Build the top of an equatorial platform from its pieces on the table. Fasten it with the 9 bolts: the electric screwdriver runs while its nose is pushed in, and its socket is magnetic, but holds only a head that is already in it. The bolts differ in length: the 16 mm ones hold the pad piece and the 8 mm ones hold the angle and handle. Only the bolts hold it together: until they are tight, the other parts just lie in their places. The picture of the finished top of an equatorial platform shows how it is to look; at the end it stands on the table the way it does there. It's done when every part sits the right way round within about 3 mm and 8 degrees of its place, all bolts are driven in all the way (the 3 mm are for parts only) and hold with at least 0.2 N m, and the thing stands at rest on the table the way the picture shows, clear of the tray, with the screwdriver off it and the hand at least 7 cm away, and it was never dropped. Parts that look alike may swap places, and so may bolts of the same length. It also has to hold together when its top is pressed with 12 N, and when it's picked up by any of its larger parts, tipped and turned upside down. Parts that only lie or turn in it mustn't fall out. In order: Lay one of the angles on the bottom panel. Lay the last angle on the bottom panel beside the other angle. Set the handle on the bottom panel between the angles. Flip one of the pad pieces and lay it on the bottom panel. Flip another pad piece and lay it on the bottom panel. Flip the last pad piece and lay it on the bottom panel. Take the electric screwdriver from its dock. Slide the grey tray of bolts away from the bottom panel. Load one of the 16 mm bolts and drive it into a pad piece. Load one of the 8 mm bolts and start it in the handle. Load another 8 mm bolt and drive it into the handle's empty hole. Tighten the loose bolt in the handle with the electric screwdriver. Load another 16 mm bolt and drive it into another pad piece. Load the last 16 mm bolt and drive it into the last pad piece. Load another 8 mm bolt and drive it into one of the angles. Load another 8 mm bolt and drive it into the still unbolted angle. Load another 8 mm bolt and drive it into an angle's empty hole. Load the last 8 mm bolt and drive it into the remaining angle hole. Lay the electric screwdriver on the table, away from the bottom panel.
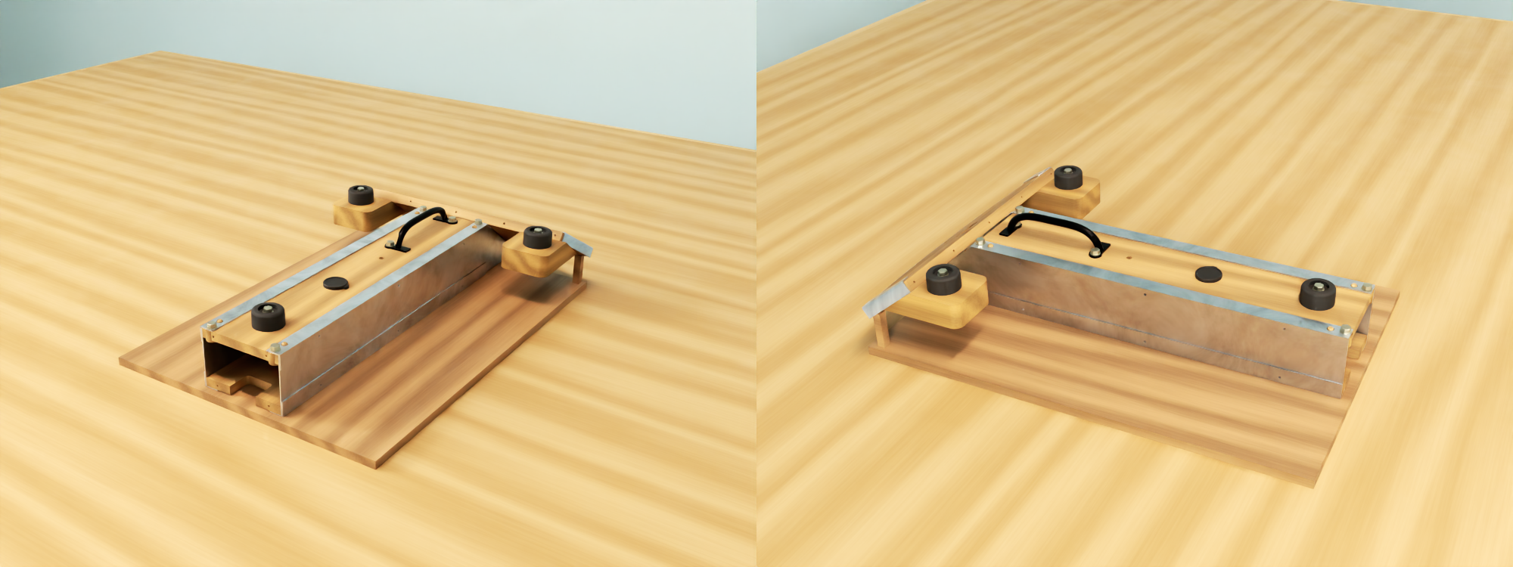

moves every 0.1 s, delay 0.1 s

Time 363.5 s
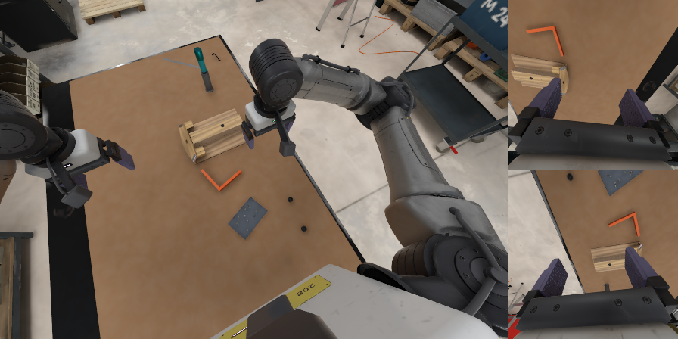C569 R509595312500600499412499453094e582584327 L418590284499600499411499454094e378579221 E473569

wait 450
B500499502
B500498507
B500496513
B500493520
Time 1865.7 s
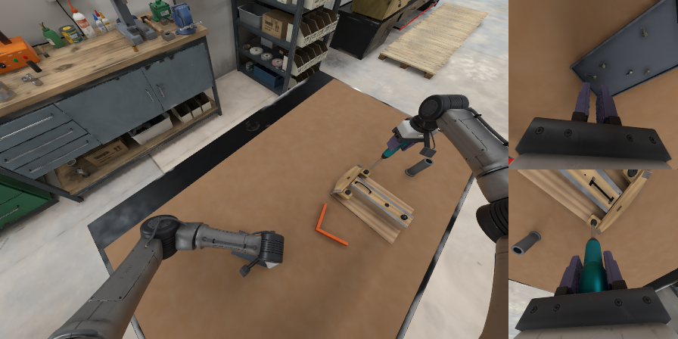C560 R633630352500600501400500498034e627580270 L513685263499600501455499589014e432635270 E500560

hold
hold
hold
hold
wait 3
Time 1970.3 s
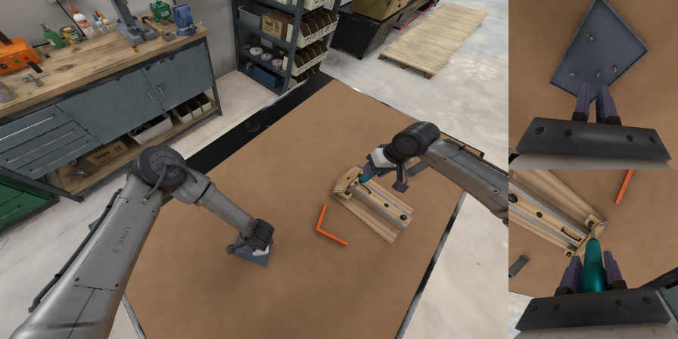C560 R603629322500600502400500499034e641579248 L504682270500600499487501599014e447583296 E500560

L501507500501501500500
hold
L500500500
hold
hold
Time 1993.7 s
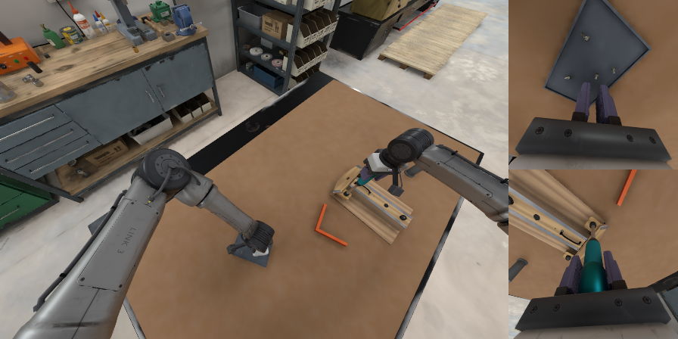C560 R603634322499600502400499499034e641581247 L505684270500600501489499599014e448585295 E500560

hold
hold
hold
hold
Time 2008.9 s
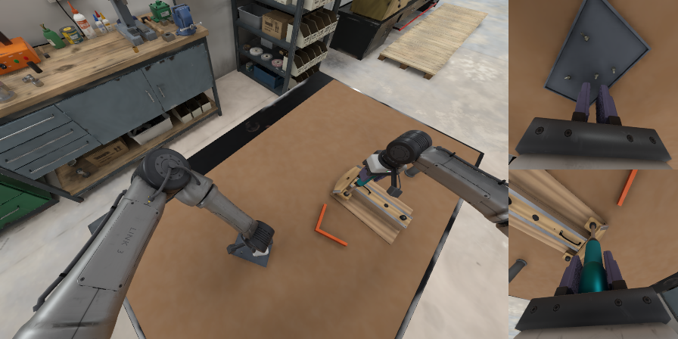C560 R603636322499600502400499499034e641581247 L505684270500600501489499599014e448585295 E500560

R497498499500500498500
R494497499500500495500
R489497500499500492500e494497512
R486498501498500490500
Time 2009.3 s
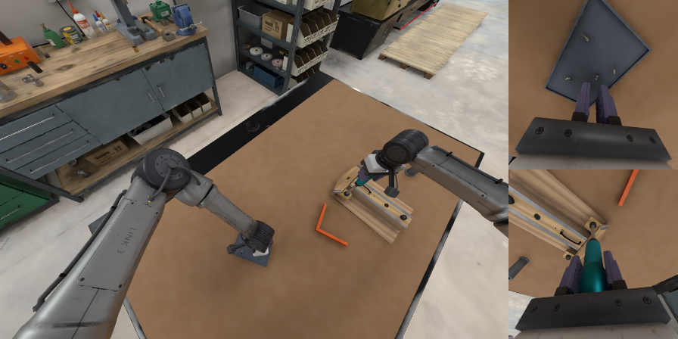C560 R601635321505600502400505498034e640581248 L504684270500600501489499599014e448585295 E500560

R484499501499500488500
R483500500500500488500
R484501500499500488500
R485502501499500488500
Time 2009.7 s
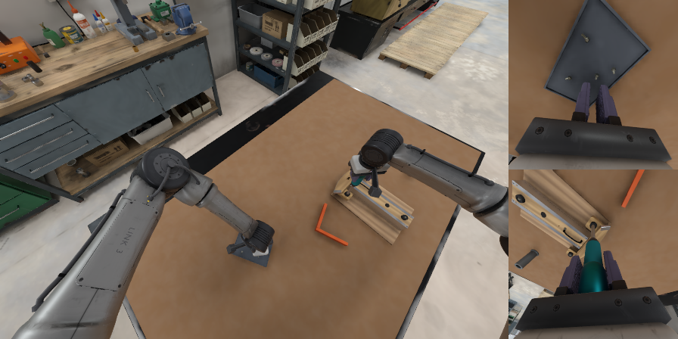C560 R593638324523597501403523497034e636583259 L505686271500600501488499599014e448587296 E500560

R485503502500500488500
R485503503500500488500
R487502502500500490500
R492500501500500493500
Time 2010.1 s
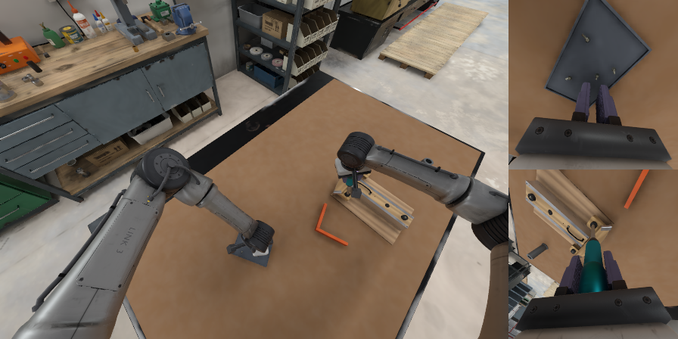C560 R586640324540592501408540497034e629585267 L505686271500600501488499599014e448587296 E500560

R497497500
R500493500500500501500
R502491500500500503500
R503491500500500503500
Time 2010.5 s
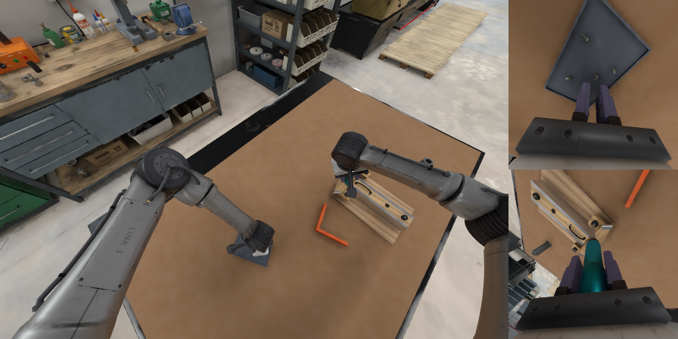C560 R585638324542591500409542497034e627585270 L505686271500600501488499599014e448587296 E500560

R502494500
R501497500
hold
hold
hold
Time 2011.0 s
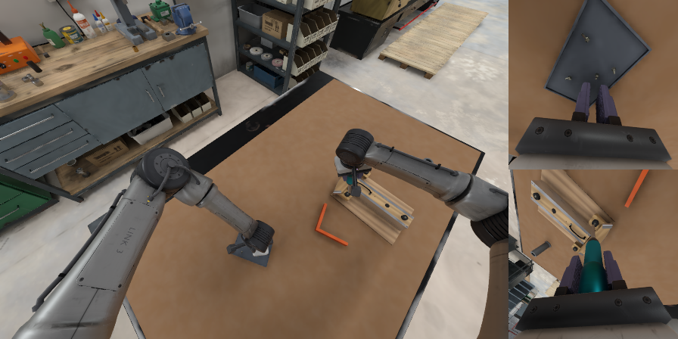C560 R586636324540592500408540497034e628584268 L505686271500600501488499599014e448587296 E500560

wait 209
L500501500500500500495
L500503500
L500505500
L500507501500500500504
L501509502
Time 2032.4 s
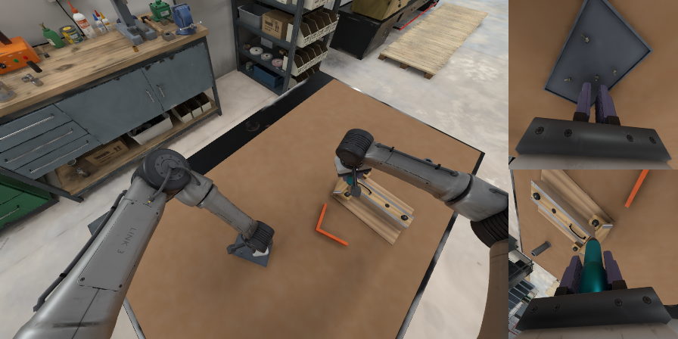C560 R586636324540592500408540497034e628584268 L505687271500600501488499599008e448588295 E500560

L501509501
L500507500
L500505500
L500504500
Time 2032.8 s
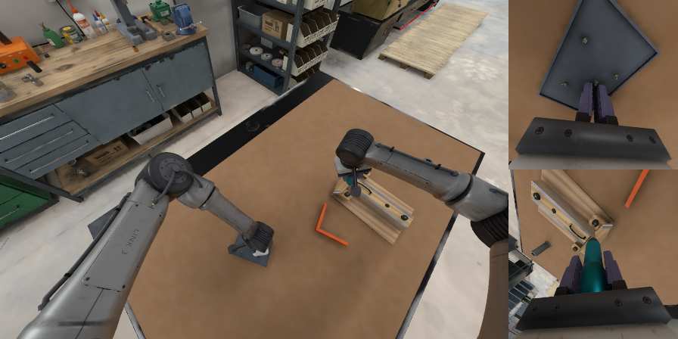C560 R586636324540592500408540497034e628584268 L505691271500600501488499599008e448591295 E500560

hold
hold
hold
hold
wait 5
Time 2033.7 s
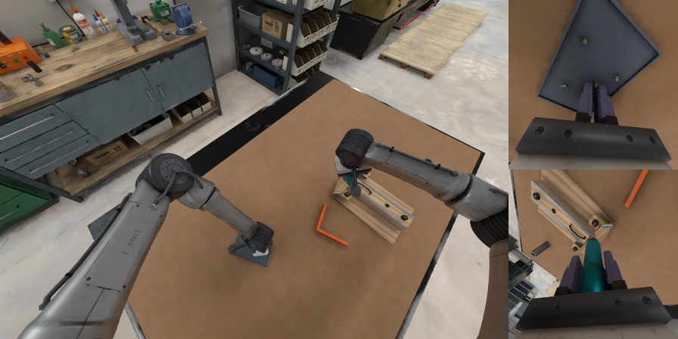C560 R586636324540592500408540497034e628584268 L505692271500600501488499599008e449591295 E500560

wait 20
L500502500500500500492
hold
hold
hold
hold
hold
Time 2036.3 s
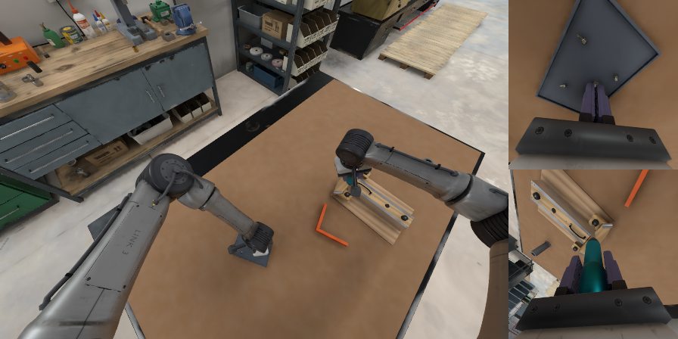C560 R586636324540592500408540497034e628584268 L505692272500600501488499599002e449591295 E500560

R500499500
hold
hold
hold
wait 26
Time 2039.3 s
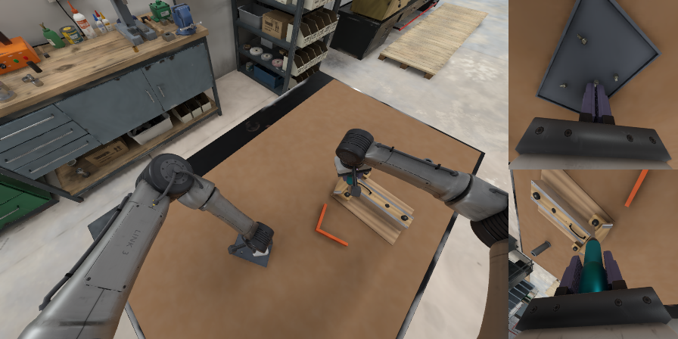C560 R586636324540592500408540497034e628584268 L505692272500600501488499599002e449591295 E500560

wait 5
L500501499
L500499499
L501496499
L502492498499498499500
L504490496497495498500
L507490492493490497500
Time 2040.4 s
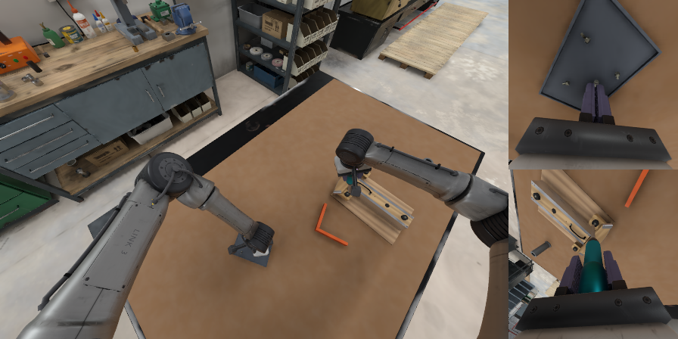C560 R586636324540592500408540497034e628584269 L505690271500600500486500599002e448590295 E500560

L512490488490486496500
L516492484487481494500
L520493482484477493500
L521494483481475493500
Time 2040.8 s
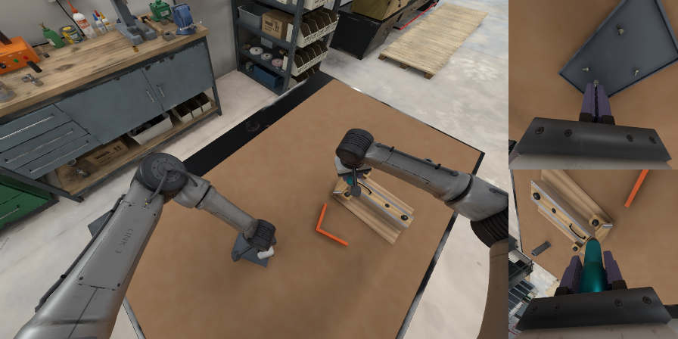C560 R586636324540592500408540497034e628584268 L510686266508599487466515593002e444592295 E500560

L521494486481474494500
L519493489481474495500
L518493491481475495500
R500497500 L516492495481475495500
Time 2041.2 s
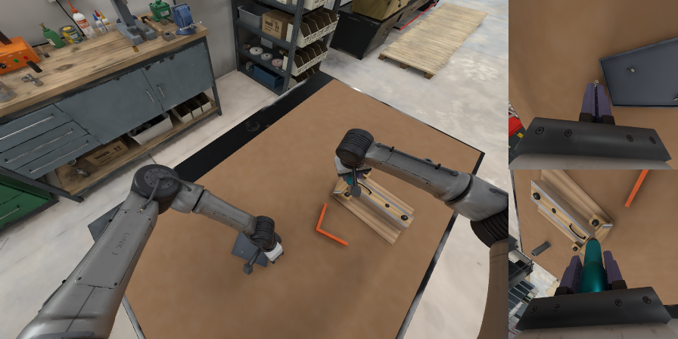C560 R586636324540592500408540497034e628584268 L520682260526590466437543565002e438601292 E500560

R499494500 L515490499480475495500
R494490498500500501500 L512489503480474496500
R489488495500500502500 L509490506479474497500
R481487491500500503500 L507490508479476497500
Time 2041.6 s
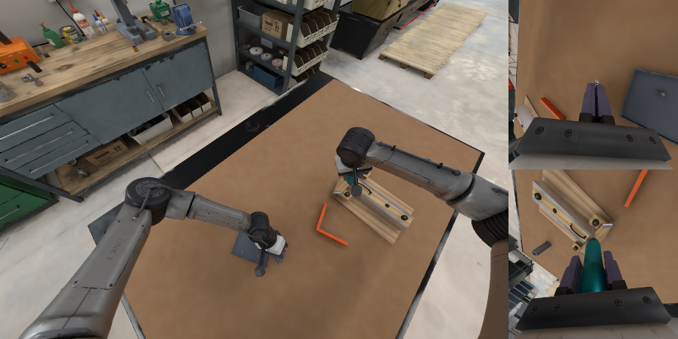C560 R585634324539592500408539497034e628583269 L526678259548576456423561521002e429610287 E500560

R473486489500500504500e495495505 L506491510480477497500e483514487
R466488488500500506500 L503493513480476498500
R460490487501500507500e490490512 L500495517478476498500
R457492483500500507500 L496496519478476498500
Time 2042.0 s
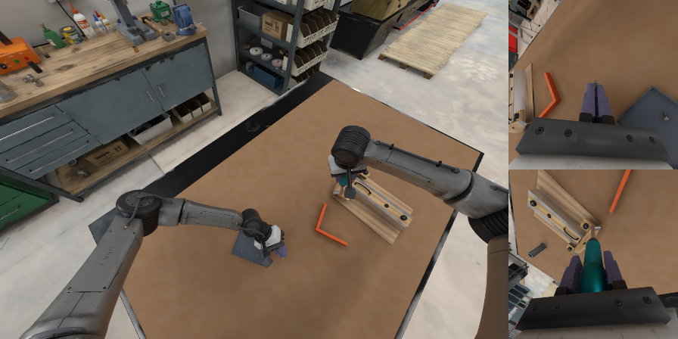C560 R575627317533594500406533498034e626580268 L529672262567559455427563474002e421615281 E500560

R456490480500500507500e486496513 L493496521478476498500
R455490481500500507500 L490498523479477498500
R455490482500500508500 L488500523479477498500
R455489481500500508500 L484502524478477498500
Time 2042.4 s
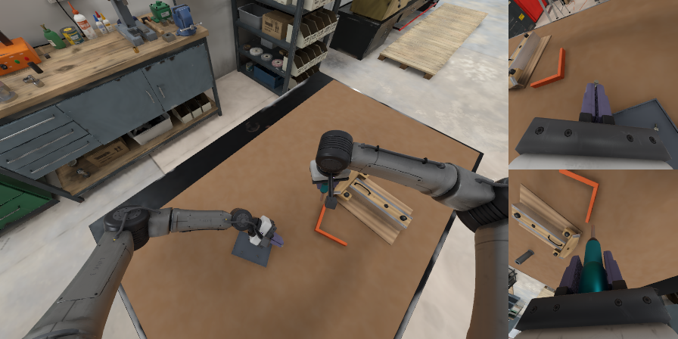C560 R555623309523597501403523498034e620579274 L526671272583543465446548431002e412623273 E500560

R455488480500500508500 L481503526478477497500
R455489480500500508500e477500517 L478505525479478497500
R455490480500500507500 L478505524480479498500
R457491481501500507500 L484502520483482498500
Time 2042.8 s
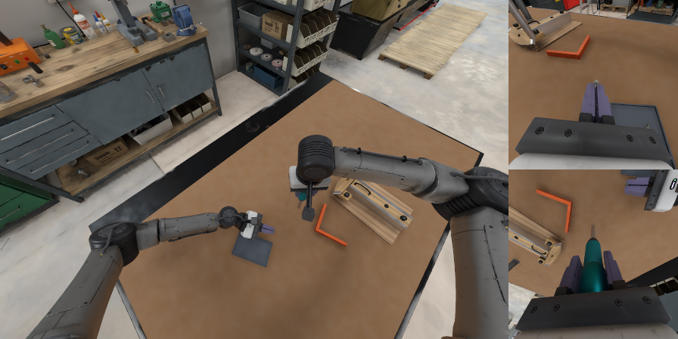C560 R536619300511599501401511499034e610580281 L517673283594531483476521405002e403629263 E500560

R461494483501500507500 L492500515487486498500
R470502486500500505500 L500500510492491499500
R478508490500500504500 L505498505496496500500
R488512495 L506497503498498500500
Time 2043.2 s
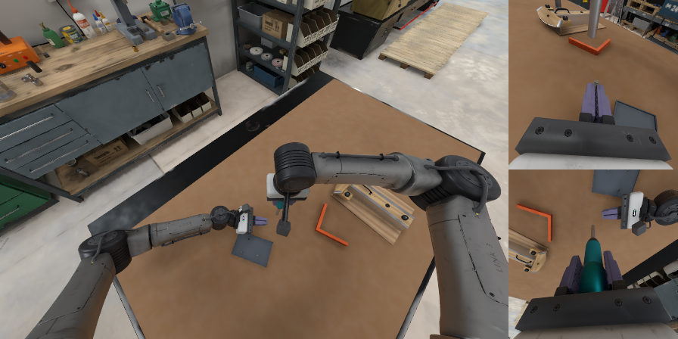C560 R519618294502600502400502497034e599583289 L513674291596527499499501400002e400633258 E500560

R496512499500500501500 L506498501
R499510499
R500507500
R500503500
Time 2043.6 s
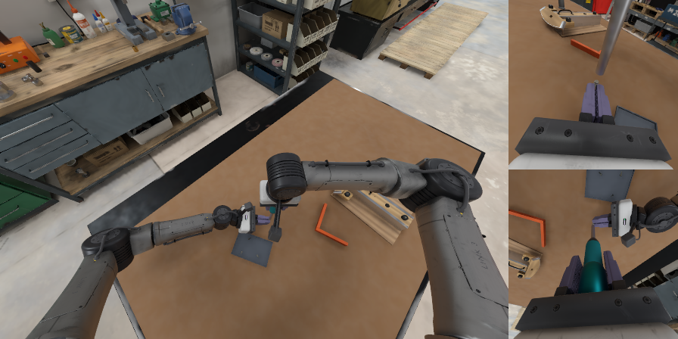C560 R515623292499600502400499497034e597587289 L515673292596527500501499400002e401632260 E500560

hold
hold
L500499500
L500500500
L500500500
